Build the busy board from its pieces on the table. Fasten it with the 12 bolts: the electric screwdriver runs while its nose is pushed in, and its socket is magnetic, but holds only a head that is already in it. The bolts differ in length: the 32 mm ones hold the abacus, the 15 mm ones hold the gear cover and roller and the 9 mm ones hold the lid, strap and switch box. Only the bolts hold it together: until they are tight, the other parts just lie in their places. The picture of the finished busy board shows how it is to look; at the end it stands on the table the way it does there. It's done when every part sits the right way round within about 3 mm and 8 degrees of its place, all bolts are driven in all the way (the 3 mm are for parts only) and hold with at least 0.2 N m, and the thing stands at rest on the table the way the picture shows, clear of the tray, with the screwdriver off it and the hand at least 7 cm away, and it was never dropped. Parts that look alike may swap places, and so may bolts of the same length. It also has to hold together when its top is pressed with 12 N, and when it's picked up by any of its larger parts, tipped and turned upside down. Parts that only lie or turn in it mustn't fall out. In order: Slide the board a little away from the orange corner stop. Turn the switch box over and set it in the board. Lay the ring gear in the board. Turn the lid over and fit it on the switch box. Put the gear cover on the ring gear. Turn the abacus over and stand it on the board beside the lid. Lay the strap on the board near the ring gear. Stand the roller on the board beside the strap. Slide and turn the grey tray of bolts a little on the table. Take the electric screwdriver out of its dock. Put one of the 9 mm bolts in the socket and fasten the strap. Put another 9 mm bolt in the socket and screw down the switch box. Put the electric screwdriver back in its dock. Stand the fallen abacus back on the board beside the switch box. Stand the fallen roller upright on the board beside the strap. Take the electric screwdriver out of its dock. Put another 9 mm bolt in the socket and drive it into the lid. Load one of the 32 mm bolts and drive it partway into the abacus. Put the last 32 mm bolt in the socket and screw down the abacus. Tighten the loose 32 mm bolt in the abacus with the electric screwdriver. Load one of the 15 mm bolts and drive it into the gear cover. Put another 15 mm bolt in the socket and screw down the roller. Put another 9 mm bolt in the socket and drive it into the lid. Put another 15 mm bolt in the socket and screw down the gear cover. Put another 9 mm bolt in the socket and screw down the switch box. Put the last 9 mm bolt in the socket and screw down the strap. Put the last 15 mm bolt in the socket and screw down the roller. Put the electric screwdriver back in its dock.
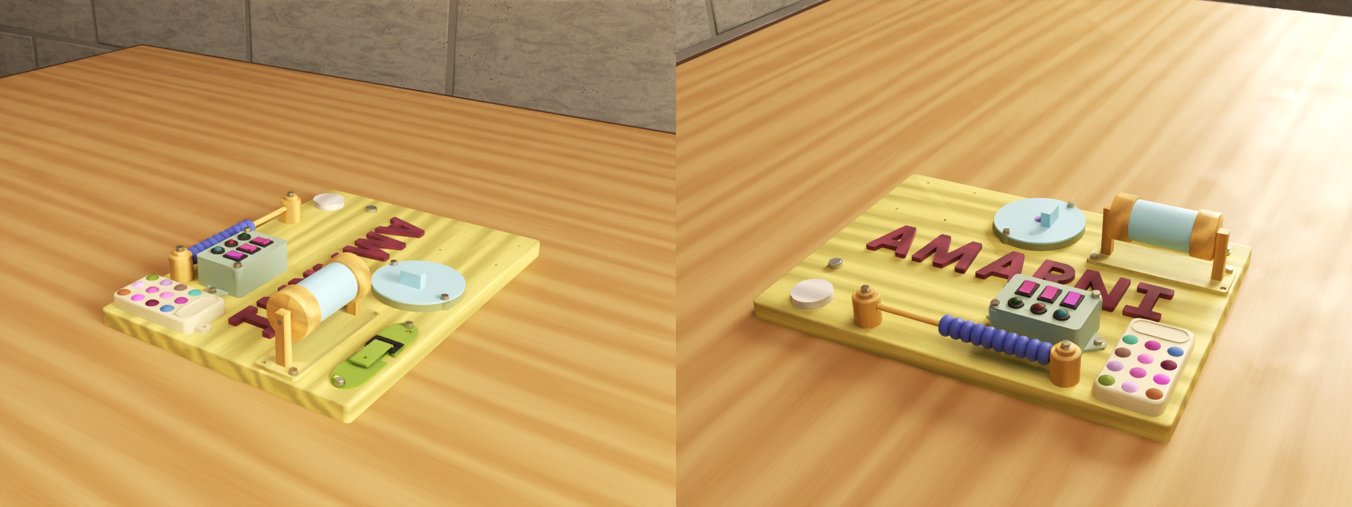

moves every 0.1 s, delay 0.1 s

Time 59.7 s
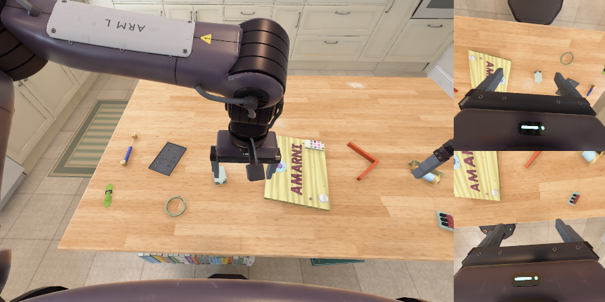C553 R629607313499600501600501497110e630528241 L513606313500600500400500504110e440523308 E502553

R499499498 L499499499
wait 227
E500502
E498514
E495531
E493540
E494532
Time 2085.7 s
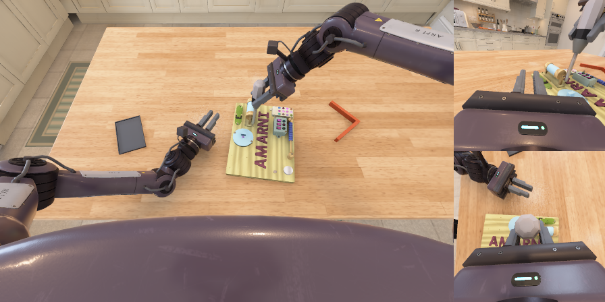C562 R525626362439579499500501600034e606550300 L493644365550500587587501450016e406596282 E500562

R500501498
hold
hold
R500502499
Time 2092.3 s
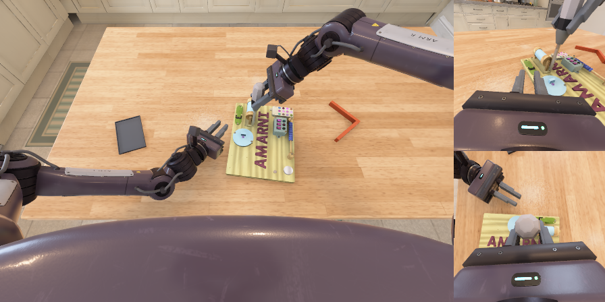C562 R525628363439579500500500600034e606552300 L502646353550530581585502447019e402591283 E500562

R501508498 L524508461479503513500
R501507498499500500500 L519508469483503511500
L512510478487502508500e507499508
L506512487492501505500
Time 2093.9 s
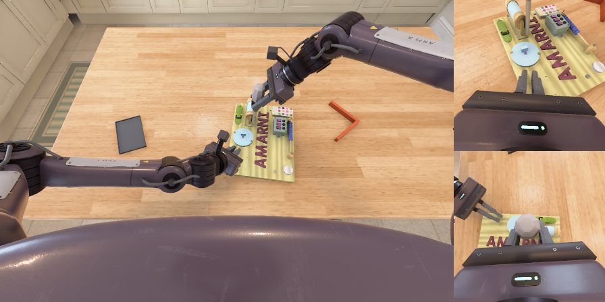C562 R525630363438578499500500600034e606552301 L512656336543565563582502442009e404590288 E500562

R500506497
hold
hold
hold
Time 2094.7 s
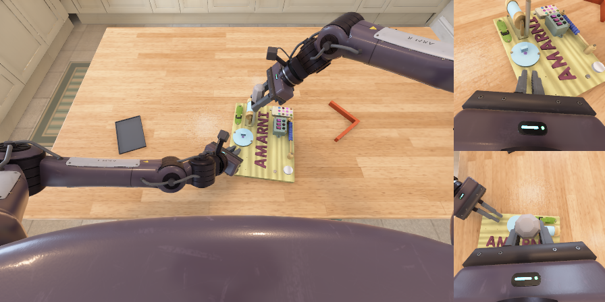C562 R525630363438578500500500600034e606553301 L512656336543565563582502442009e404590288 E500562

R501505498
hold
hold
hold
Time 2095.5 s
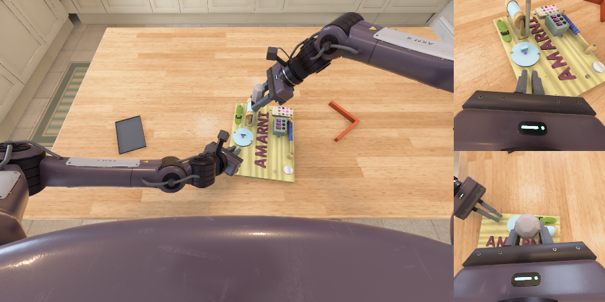C562 R525630363438578499500500600034e605553301 L512656336543565563582502442009e404590288 E500562

R501505497
hold
R500506497
hold
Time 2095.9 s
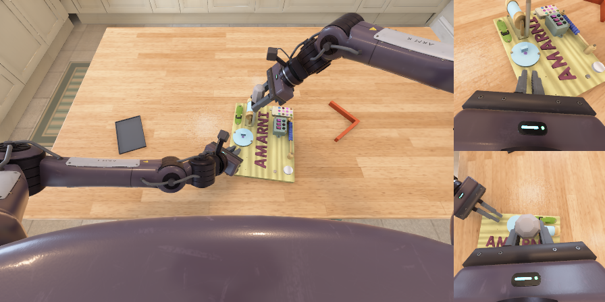C562 R525630363438578500500500600034e606553300 L512656336543565563582502442009e404590288 E500562

R501505498
hold
hold
hold
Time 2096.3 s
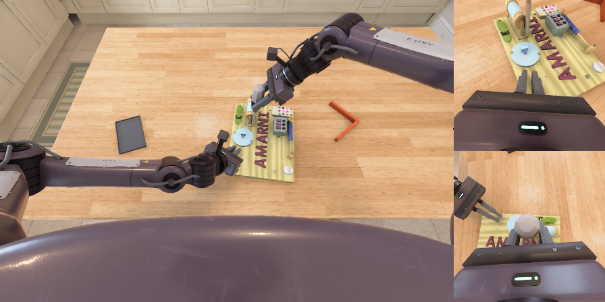C562 R525630363438578499500500600034e606553301 L512656336543565563582502442009e404590288 E500562

hold
hold
hold
R501505498
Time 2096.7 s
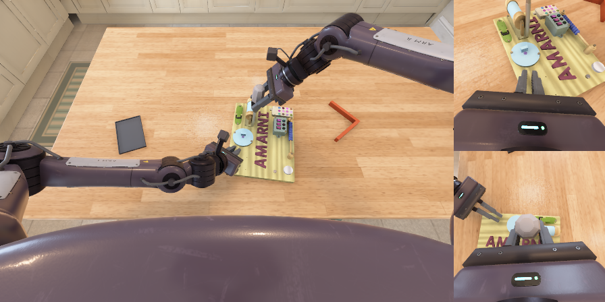C562 R525630363438578499500500600034e605553301 L512656336543565563582502442009e404590288 E500562

hold
R501506498
hold
hold
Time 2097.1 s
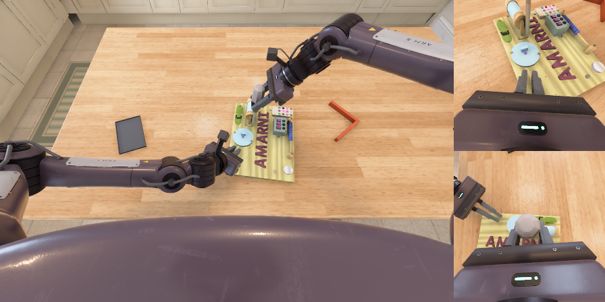C562 R525631363438578499500500600034e605553301 L512656336543565563582502442009e404590288 E500562

hold
hold
hold
hold
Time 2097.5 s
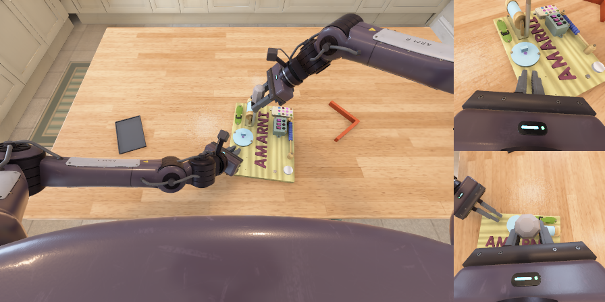C562 R525631363438578499500501600034e605553301 L512656336543565563582502442009e404590288 E500562

hold
hold
hold
R501505497
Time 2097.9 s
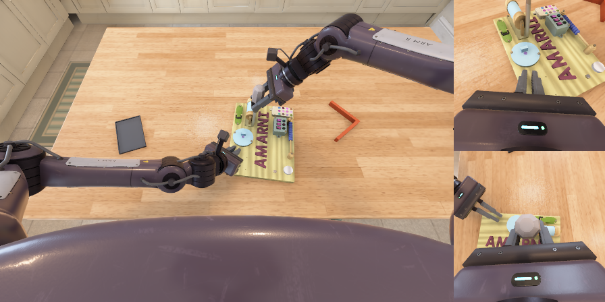C562 R525631363438578499500501600034e605553301 L512656336543565563582502442009e404590288 E500562

hold
hold
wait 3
L500501499
L500502499
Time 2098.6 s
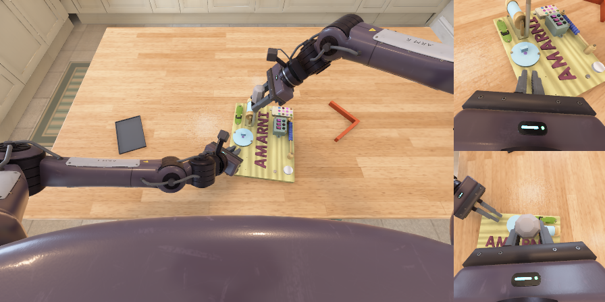C562 R525631363438578500500500600034e606553301 L512656336543565563582502442009e404590288 E500562

R500504498 L500504499
R500503498 L500504500
R500501498 L499504500
R500501498 L499503499
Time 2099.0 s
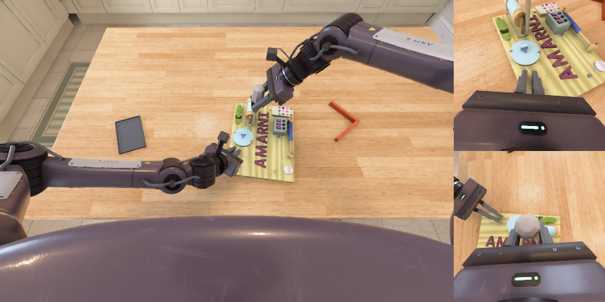C562 R525630363438578499500500600034e605553301 L512658336543565563582501442009e405590288 E500562

R500501498 L499503499
R500500498 L500502499
R500499499 L500502499
R500499499 L499503498
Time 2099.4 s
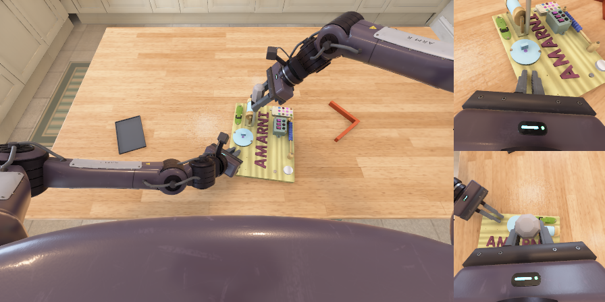C562 R525630363438579499500500600034e605552301 L512659336544565563582501442009e405591287 E500562

R500498499 L498504498
hold
R500496499
R500494499
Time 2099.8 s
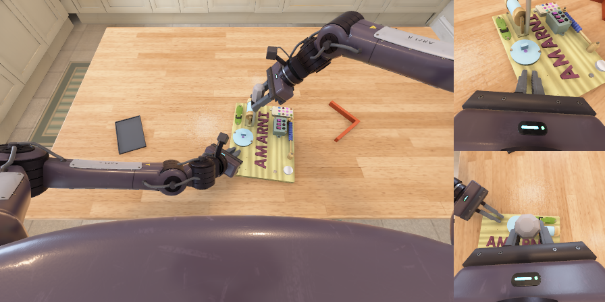C562 R525630363438579499500501600034e605552300 L512659336544564563582501442009e405591287 E500562

R500490499
R500486499
R500488498
R499491498
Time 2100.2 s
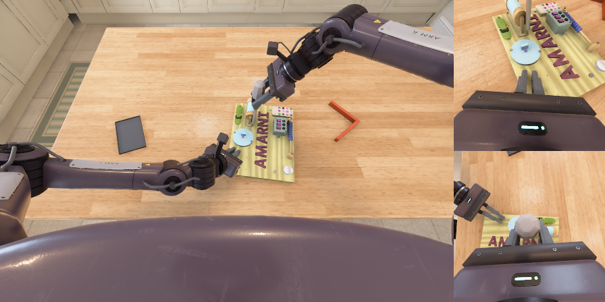C562 R525626363438579499500501600034e606551300 L512659336544564563582501442009e405591287 E500562

R499495499
hold
hold
R500498499
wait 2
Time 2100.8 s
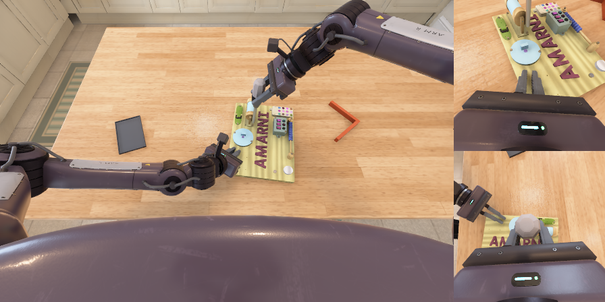C562 R525624363438579499500501600034e606550300 L512659336544564563582501442009e405591287 E500562

hold
hold
hold
hold
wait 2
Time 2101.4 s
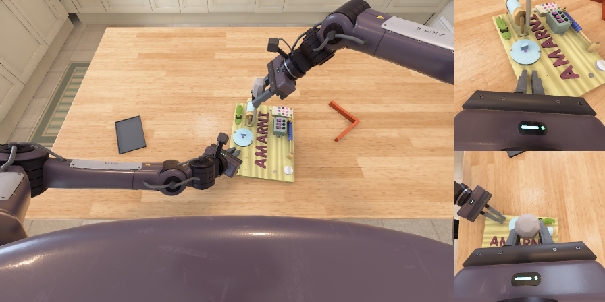C562 R525624363438579499500501600034e606550300 L512659336544564563582501442009e405591287 E500562

hold
hold
hold
hold
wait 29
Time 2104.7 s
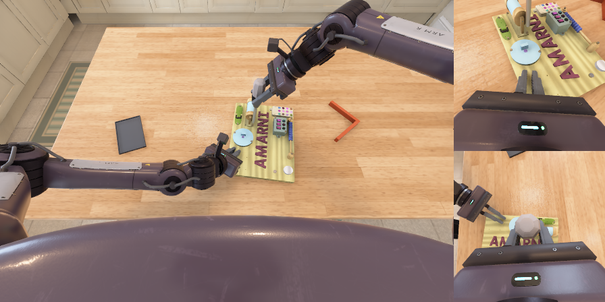C562 R525624363438579499500501600034e606550300 L512659336544564563582501442009e405591287 E500562

hold
hold
hold
hold
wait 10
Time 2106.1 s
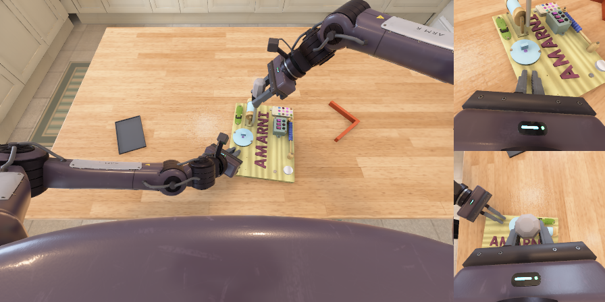C562 R525624363438579499500501600034e606550300 L512659336544564563582501442009e405591287 E500562

hold
hold
hold
hold
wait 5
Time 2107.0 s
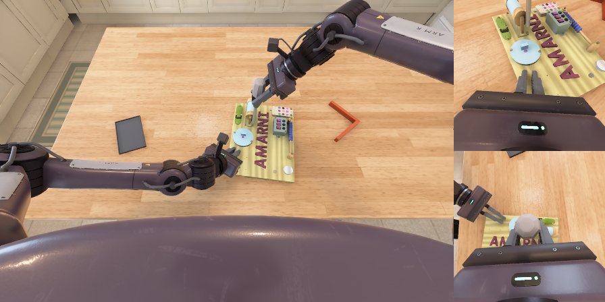C562 R525624363438579499500501600034e606550300 L512659336544564563582501442009e405591287 E500562

hold
hold
hold
hold
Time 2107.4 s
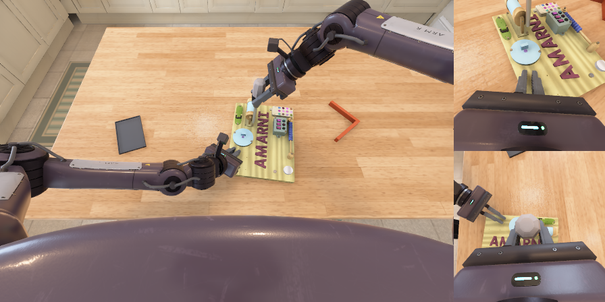C562 R525624363438579499500501600034e606550300 L512659336544564563582501442009e405591287 E500562

hold
hold
hold
hold
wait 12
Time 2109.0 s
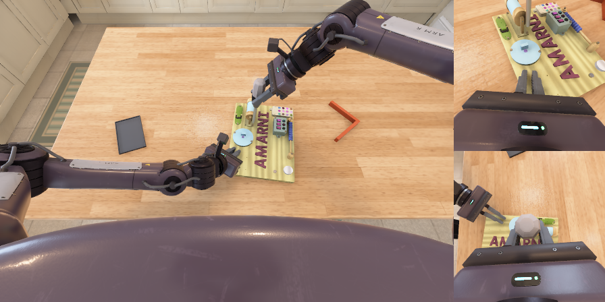C562 R525624363438579499500501600034e606550300 L512659336544564563582501442009e405591287 E500562

hold
hold
hold
hold
hold
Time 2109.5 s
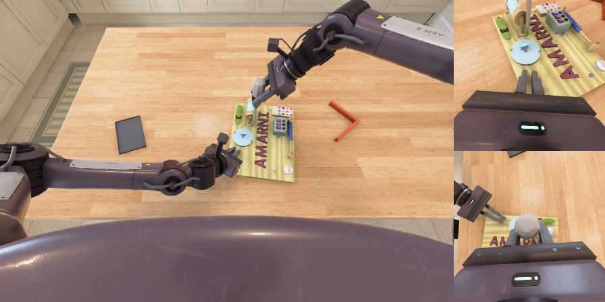C562 R525624363438579499500501600034e606550300 L512659336544564563582501442009e405591287 E500562

hold
hold
hold
hold
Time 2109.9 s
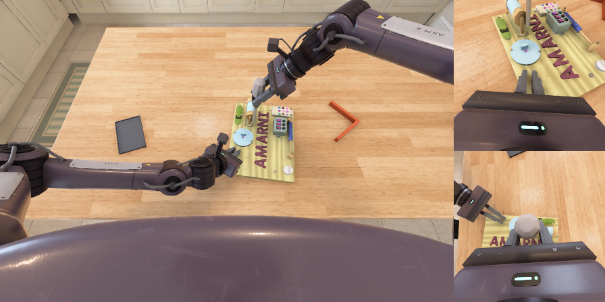C562 R525624363438579499500501600034e606550300 L512659336544564563582501442009e405591287 E500562

hold
hold
hold
hold
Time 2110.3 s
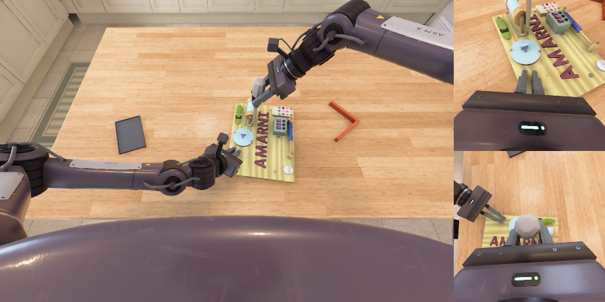C562 R525624363438579499500501600034e606550300 L512659336544564563582501442009e405591287 E500562

hold
hold
hold
hold
